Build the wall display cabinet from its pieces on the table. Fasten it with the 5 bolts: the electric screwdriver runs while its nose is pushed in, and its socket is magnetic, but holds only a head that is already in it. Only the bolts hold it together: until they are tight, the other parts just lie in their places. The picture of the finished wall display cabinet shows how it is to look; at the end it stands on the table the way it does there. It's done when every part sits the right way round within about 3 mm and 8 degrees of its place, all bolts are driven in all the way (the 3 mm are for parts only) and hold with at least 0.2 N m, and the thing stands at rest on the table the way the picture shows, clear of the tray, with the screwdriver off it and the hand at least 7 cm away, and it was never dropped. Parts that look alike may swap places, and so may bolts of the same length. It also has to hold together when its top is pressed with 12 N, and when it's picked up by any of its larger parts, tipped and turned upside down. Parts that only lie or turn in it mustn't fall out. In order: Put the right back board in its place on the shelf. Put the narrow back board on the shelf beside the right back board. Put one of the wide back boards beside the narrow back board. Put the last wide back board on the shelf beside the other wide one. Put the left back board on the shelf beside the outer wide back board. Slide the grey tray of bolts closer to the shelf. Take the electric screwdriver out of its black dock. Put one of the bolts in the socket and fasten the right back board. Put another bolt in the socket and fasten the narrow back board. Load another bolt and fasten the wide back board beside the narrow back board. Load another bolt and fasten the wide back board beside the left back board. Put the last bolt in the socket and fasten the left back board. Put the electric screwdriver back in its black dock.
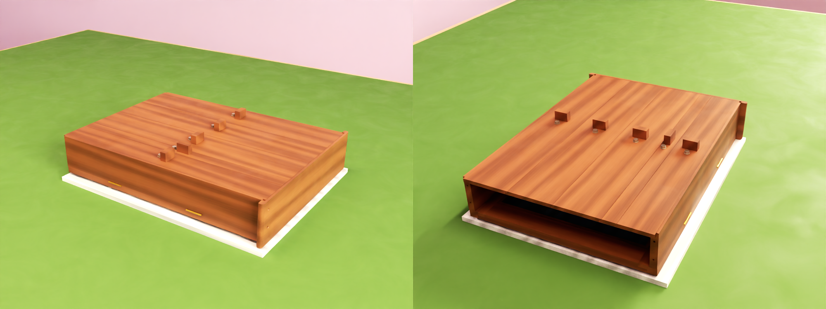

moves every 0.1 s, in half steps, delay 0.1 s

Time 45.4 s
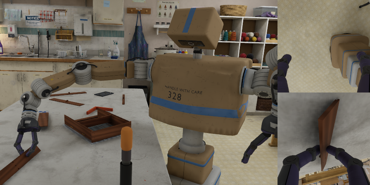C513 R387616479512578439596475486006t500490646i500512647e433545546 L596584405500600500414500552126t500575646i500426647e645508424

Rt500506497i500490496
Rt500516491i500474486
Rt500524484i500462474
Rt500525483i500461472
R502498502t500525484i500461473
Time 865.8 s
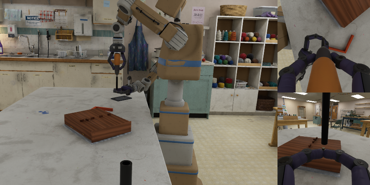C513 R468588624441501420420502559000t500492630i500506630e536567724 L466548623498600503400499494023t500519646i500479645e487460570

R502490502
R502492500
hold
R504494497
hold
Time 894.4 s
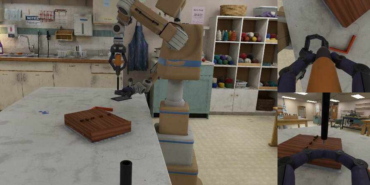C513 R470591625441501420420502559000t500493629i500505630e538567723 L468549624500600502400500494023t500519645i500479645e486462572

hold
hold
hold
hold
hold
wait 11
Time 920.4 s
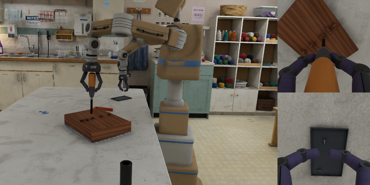C513 R469612742506600505568499427014t500484630i500515631e507509750 L439568564498600503400498494023t500519645i500479646e484487530

L502446502
L504478499i500540478
L504494499
hold
hold
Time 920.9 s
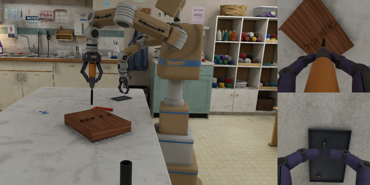C513 R469615742505600505569500427014t500484630i500515631e507511749 L439557565498600503400498494023t500519645i500479646e485478531

hold
hold
hold
hold
hold
hold
hold
hold
Li500541477
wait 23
Lt500473486
hold
hold
hold
hold
hold
hold
hold
hold
hold
hold
hold
hold
hold
hold
hold
hold
hold
hold
Lt500473487
hold
hold
hold
hold
hold
hold
hold
hold
hold
hold
hold
hold
hold
hold
hold
R504508499
R504520497
R502528500 Li500541476
R500528500
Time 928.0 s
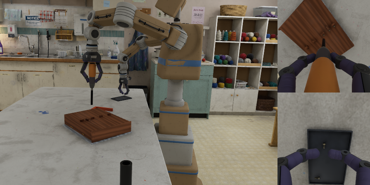C513 R469617742505600505569500427014t500484630i500515631e507512749 L439557565498600503400498494023t500519645i500479645e485478531

R502518502
R504506499
hold
hold
hold
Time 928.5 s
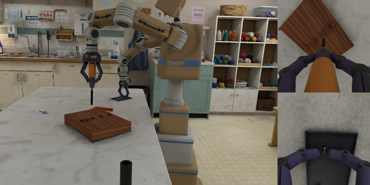C513 R469622742505600505569500427014t500484630i500515631e506516747 L439557565498600503400498494023t500519645i500479645e485478531

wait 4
R502500500
R502504500
R504506499
R506506499
R504504497
R502496500
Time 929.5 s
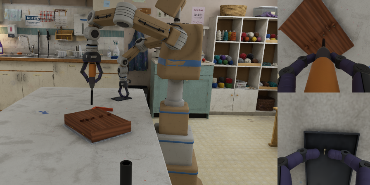C513 R469623742505600505569500427014t500485630i500515630e506517747 L439557565498600503400498494023t500519645i500479645e485478531

hold
hold
hold
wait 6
R504498499t500505500i500496500
R504498497t500506500i500495500
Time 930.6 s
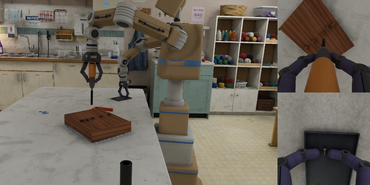C513 R469623742505600505569500427014t500484630i500515631e506517747 L439557565498600503400498494023t500519645i500479645e485478531

R504500497i500495500
Rt500504500i500495500
Rt500503500i500495500
Rt500503500i500495500
Rt500503500i500496500
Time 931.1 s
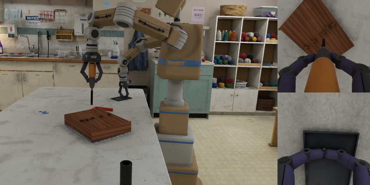C513 R469623742505600505569500427000t500492630i500507630e506517747 L439557565498600503400498494023t500519645i500479645e485478531

R504500499t500500499i500498498
Rt500501498i500496497
Rt500503498i500495497
hold
Ri500494498
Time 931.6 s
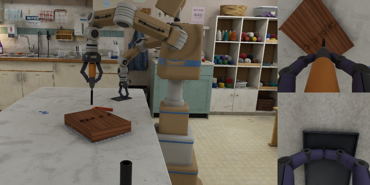C513 R469624742505600505569500427000t500492629i500506629e506517746 L439557565498600503400498494023t500519645i500479645e485478531

Rt500504498i500493497
Rt500505498
Ri500492496
Rt500506497i500491495
Ri500490494
Rt500507496
Ri500489494
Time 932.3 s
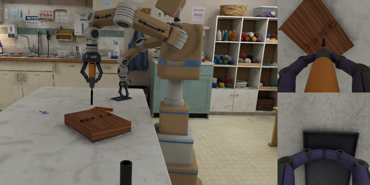C513 R469624742505600505569500427000t500493629i500506630e506517747 L439557565498600503400498494023t500519645i500479645e485478531

Ri500488493
Rt500508495i500487492
hold
R504496499t500509494i500486491
R504492499i500485490
R502488498t500508495i500486492
R502482498t500507496i500488493
R504476499t500506496i500489493
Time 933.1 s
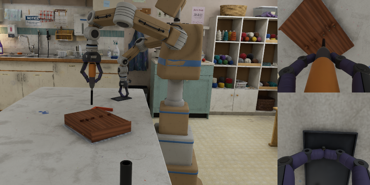C513 R470623741505600505569500427000t500493629i500506630e506516747 L439557565498600503400498494023t500519645i500479645e485478531

R502470500i500490494
R500468502i500491494
R500472500t500505496 Li500541475
R502482500t500505497i500492495
hold
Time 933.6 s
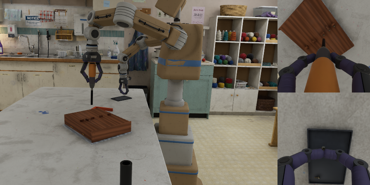C513 R469617742505600505568500427000t500493630i500506631e507512749 L439557565498600503400498494023t500519645i500479645e485478531

hold
hold
hold
hold
Ri500493495
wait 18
Lt500474488
hold
hold
hold
Rt500504497 Lt500473487
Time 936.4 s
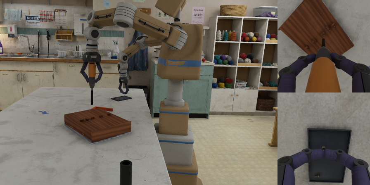C513 R469615742505600505569500427000t500493630i500506630e507511750 L439557565498600503400498494023t500519645i500479645e485478531

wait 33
R502494498 L504490501
R501482494500504500500 L507478503e500484512
R500468490500510500500 L509462509e505466517
R502454490500518500500 L513444516e510452527
R504444489500526500500 L514434524e511444535
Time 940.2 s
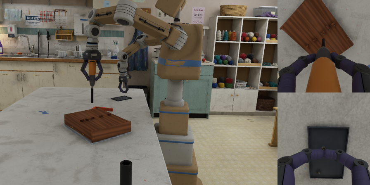C513 R469612740505600505566500425000t500493630i500506630e507509750 L440553565498600503400498494023t500519645i500479645e486475532

R504442487500534500500 L516440536500500498500e510446541
R502442486500538500500 L519452548e507454545
R500444486500538500500 L525468557
R500444486500538498500 L530480562e500476540
R499448482500538498500 L535488567
